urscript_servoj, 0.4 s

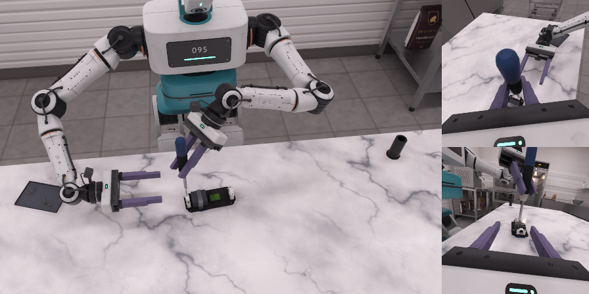R joints 50 58 -76 74 -11 74 -116, 453 -182 837, 0 100 -7, 100 0 0, 85. L joints 77 21 -71 109 64 -66 25, 476 -108 939, 35 -61 -71, -87 -49 0, 30. Torso joints 277. Base. Camera 1164 -101 1821, -65 11 -76, 16 99 0
servoj([0.8648, 1.0182, -1.3257, 1.2841, -0.1883, 1.2897, -2.0203]) # right
rq_move(86) # right
servoj([1.3367, 0.3688, -1.2468, 1.9024, 1.1114, -1.1483, 0.4431]) # left
rq_move(195) # left
set_torso([0.277])
set_base([0.000, 0.000, 0.0000])

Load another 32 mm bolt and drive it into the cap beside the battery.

servoj([1.3258, 0.3722, -1.2522, 1.9032, 1.1010, -1.1400, 0.4406]) # left
rq_move(255) # left
set_base([0.000, 0.000, 0.0001])
